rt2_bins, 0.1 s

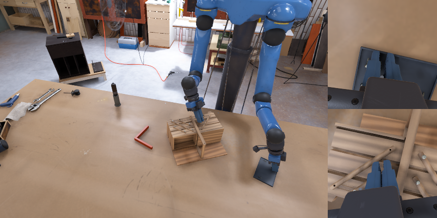R 575 57 154, 17 52 -84, 95 -30 0, 6. L 537 498 19, -2 32 -95, 100 8 0, 12. Base. Camera 1336 359 948, -60 -44 -67, -58 81 -1

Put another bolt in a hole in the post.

0 128 128 128 128 128 128 254 128 128 128 128 128 128 223 128 128 128
